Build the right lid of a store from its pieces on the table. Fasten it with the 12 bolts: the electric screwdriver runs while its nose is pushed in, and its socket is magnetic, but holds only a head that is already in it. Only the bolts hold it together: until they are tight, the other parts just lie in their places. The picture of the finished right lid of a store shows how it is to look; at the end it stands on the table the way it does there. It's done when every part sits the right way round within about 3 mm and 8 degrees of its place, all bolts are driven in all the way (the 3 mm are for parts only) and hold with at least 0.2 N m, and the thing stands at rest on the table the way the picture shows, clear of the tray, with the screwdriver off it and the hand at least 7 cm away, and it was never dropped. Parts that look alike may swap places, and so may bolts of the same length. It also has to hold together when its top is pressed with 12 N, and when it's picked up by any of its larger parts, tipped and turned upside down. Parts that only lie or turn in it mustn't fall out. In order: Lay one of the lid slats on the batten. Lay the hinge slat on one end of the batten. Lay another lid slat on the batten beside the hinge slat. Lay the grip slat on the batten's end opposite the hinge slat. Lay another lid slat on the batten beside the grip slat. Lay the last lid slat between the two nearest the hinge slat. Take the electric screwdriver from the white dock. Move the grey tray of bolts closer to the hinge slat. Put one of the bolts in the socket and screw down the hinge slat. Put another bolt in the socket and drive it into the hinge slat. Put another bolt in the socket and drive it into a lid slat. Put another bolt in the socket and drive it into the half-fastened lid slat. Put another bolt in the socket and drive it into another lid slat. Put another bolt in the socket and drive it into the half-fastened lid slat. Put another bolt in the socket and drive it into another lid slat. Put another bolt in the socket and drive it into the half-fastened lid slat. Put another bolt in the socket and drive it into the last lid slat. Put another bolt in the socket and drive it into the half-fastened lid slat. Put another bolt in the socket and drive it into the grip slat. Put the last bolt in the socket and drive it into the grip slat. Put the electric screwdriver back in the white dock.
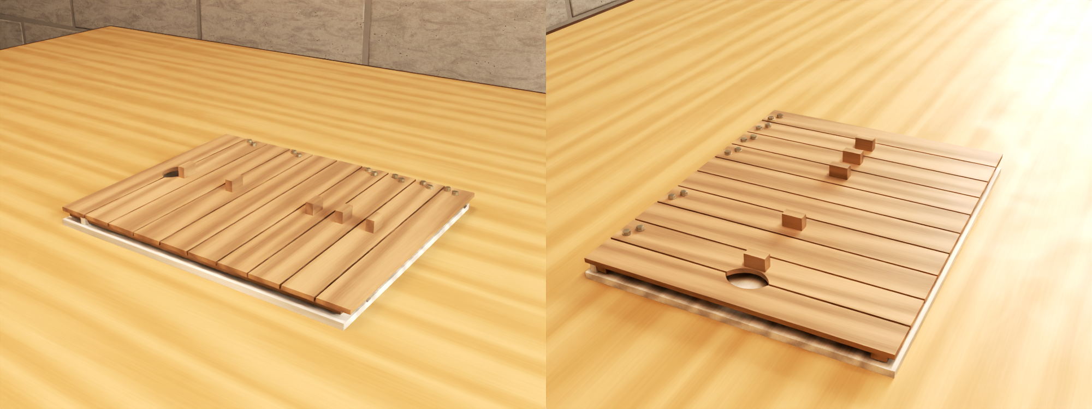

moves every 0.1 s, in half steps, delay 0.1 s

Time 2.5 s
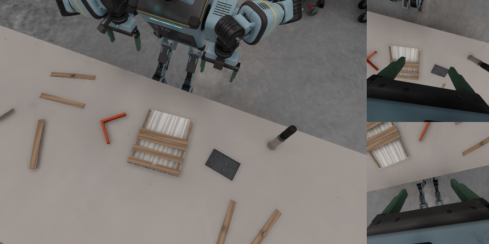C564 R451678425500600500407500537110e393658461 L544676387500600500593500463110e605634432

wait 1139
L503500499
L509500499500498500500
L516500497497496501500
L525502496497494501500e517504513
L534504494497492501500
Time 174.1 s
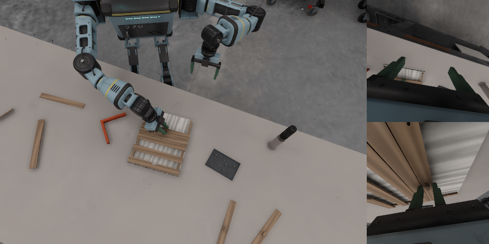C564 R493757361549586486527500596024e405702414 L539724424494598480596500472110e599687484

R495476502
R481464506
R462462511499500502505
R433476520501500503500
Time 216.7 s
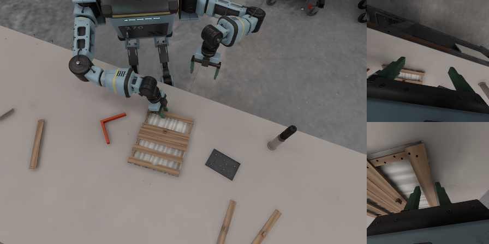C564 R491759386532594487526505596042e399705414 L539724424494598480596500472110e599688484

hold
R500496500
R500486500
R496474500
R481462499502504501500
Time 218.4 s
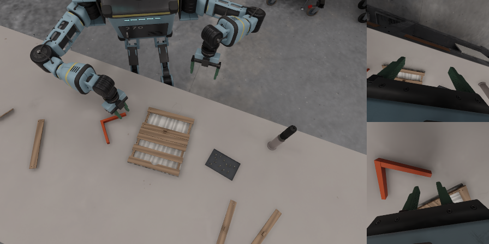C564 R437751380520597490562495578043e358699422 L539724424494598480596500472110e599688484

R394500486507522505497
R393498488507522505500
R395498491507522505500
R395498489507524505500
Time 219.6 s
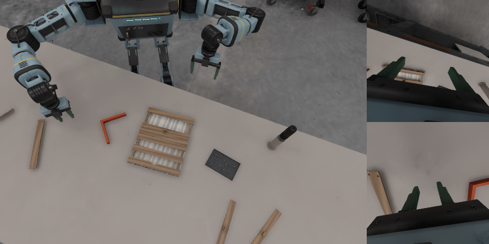C564 R369750372506600496593496537045e331693443 L539724424494598480596500472110e599688483

R395500489504524506500
R399498490504522506497
R407500491504520506500
R428510492502516505500e503494497
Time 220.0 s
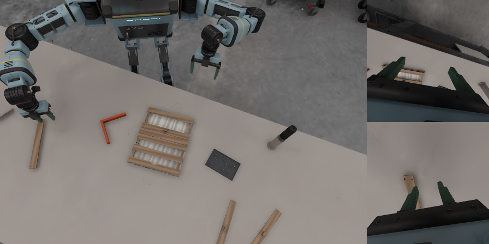C564 R346750369502600499598498520048e329693446 L539724424494598480596500472110e599688483

R455520496501510503500
R479524499501504503500
R494524500
R501512498
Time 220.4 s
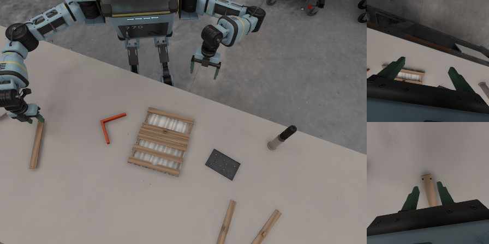C564 R335753368500600501599500512046e330693445 L539724424494598481596500472110e599688484

R500504500
hold
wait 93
R500506500
R500512500
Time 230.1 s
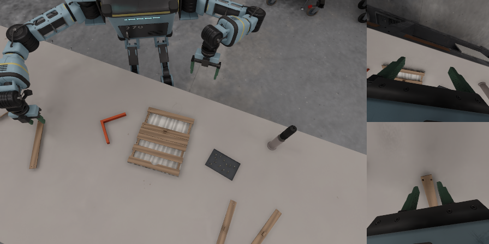C564 R335755368499600500599501512046e330693445 L539724424494598480596500472110e599688484

R503522499
R503528499
R502524501
R500516500
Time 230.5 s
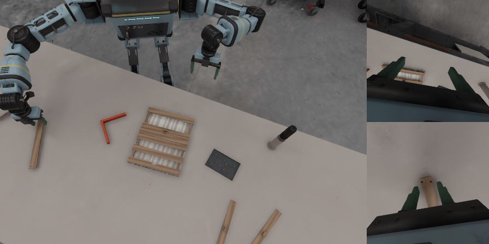C564 R335759368499600501599501512046e331695444 L539724424494598480596500472110e599688484

hold
hold
R500500500498500499460
R500500500498500499460
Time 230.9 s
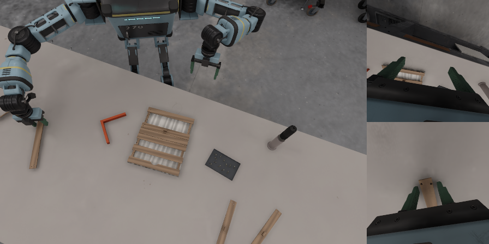C564 R335761368499600501599501512046e331696444 L539724424494598480596500472110e599688484

R500500500500500500464
hold
R500498500
R500490500
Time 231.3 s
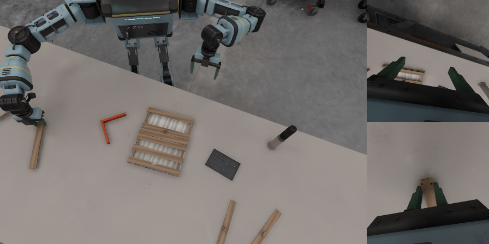C564 R335761368500600500599500512029e331696444 L539724424494598480596500472110e599688484

R500478500
R500462500
R499450502
R499456502
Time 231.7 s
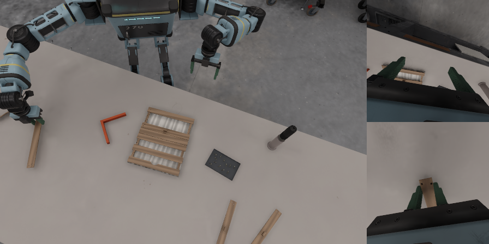C564 R335755368500600500599500512029e330694445 L539724424494598480596500472110e599688484

R500470500
hold
R500496500
hold
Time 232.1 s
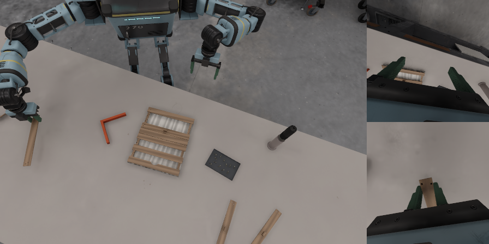C564 R335750368500600500599500512029e330692445 L539724424494598480596500472110e599688484

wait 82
L500500500500500500496
R506494500501504496500 L492498499499500502500
R515486501505508493500 L480494497500502506488
R533472504507514486500 L460486492499504515500
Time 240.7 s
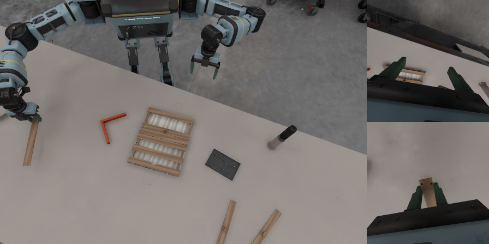C564 R336749369501600501600499510029e330692445 L537724424493598480596501472099e599688483

R554456509512522479500 L439478486496504522484
R570442511517530472500 L419470483495506530500
R581432511521534467500 L404466481494506534482
R588426511524536464500 L397462479493508536500
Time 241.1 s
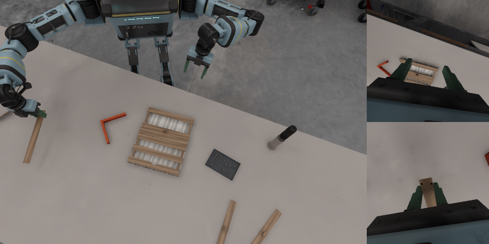C564 R349738370519598509598482490029e332691443 L523718420475594478593517468071e596688478

R591426513526538465500e513486483 L396460476494508538481
R594428511530538464500 L396458476494508538500
R593432513534536466500 L400458478494508538485e471510457
R596434512537534465500e514498484 L405462480493506536500
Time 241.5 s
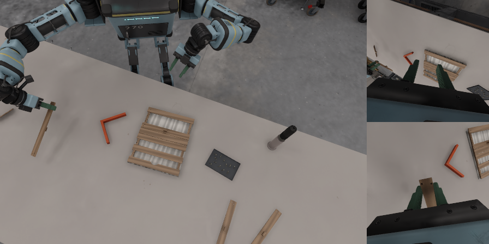C564 R368723373547586519583464458029e335688439 L500710415449583476583540461038e590691468

R596434512540532466500 L413466481495506530500
R600436512545532465500 L430482482496504522500
R602444512549530465500 L446508484497502514500
R602446512551528466500 L464518489
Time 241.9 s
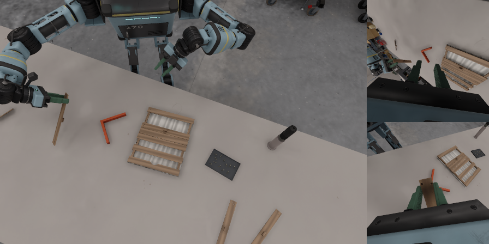C564 R390709376572564529560464429029e338688436 L483705411433571476573554457032e584693460

R602452512553524466500 L477518493499500502503
R602460512557520468500 L488512498
R602468512559516467500e512526492 L496506499500500500495
R600474512559512467500
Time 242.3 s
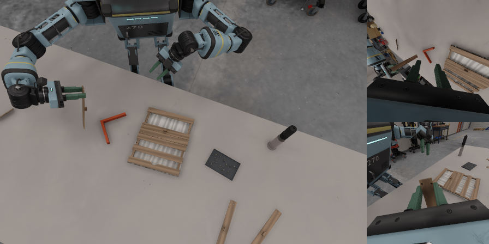C564 R412699379588531535540487410029e341693433 L479708410432569475572555457035e581696457

R596480510561510469500
R596488510561504469500
R595498510561500469500
R595504510561494469500 L500500500
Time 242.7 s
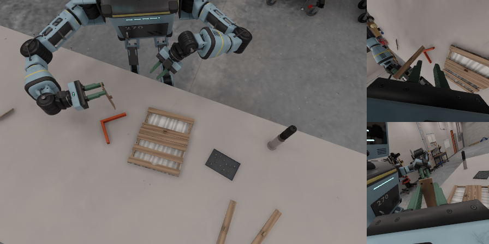C564 R433695382593493536537520409029e345701431 L479708409432569475572555457030e580696456

R592508511561490469500
R593514509559486469500
R593518509557482468500
R586520509552480470500
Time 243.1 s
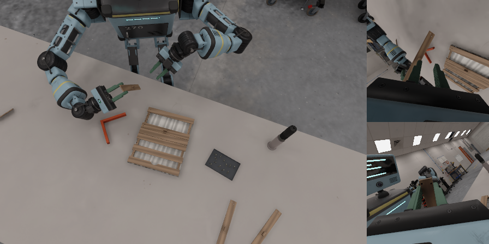C564 R453697384584457533552547429029e357715427 L479708409432569475572555457030e580696456

R576520507547482473500
R555516506534486478500
R535510502522490487500
R517504500511496493500
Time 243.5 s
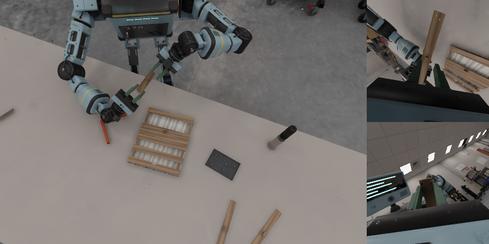C564 R468701386570434526569555453029e374728426 L479708409432569475572555457030e580696456

R506502502
hold
R500500500500500500500
hold
hold
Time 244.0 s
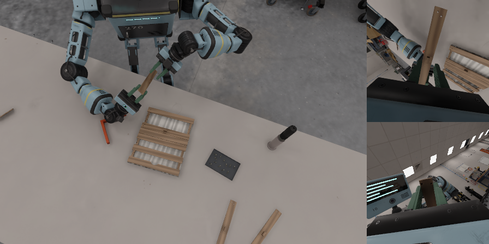C564 R469701386569432525571555455029e377730426 L479708409432569475572555457030e580696456

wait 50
L496504499
L491508497499500502500
L483518494
L477526493
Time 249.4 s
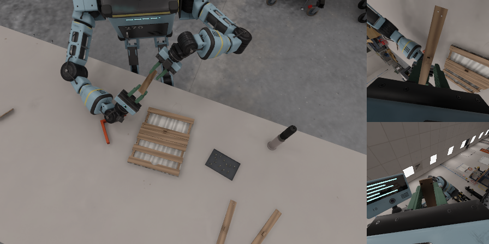C564 R469701386569432525571555455029e377730426 L478709409432569475571555456030e580697456

L479524494498502499500
L483518494
L491510497
hold
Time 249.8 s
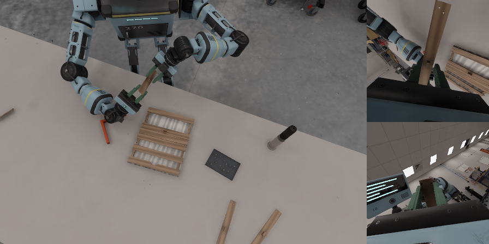C564 R469701386569432525571555455029e377730426 L474713408432569475571554455030e577699454

L498502499499500502500
L500500500499500502470
L500500500
hold
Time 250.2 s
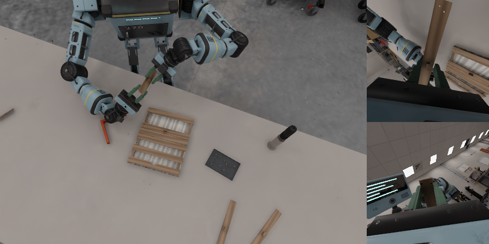C564 R469701386569432525571555455029e377730426 L473714407431568475571555455030e577700454

hold
hold
hold
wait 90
R500500500500498500524
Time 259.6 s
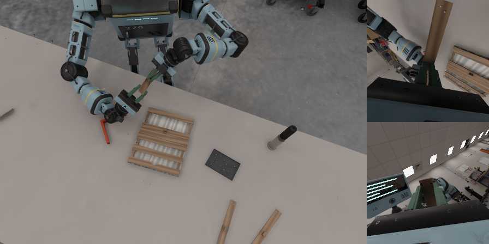C564 R469701386569432525570555455029e377730426 L473714407431568475571555455006e577700454

hold
hold
hold
R498502499
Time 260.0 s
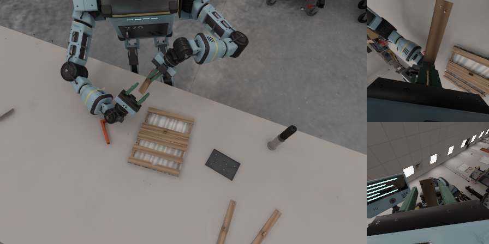C564 R469701386569432525571555456053e377729426 L473714407431568475571555455006e577700454

R492508499
R482516496
R469530491499502502500
R459538491495502507500
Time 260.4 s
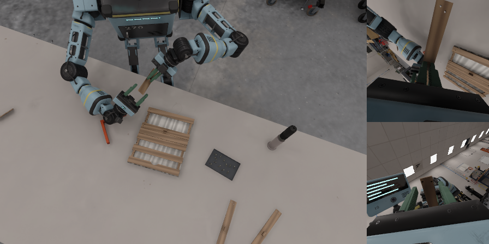C564 R467704385569432525571555456053e377730427 L473714407431568475571555455006e577700454

R451538499485504518500
R447532510474506529500 L501502498503498499500
R450524520464508540500 L504506495508492496500
R453520527457510546500e409430509 L509514488515486495500
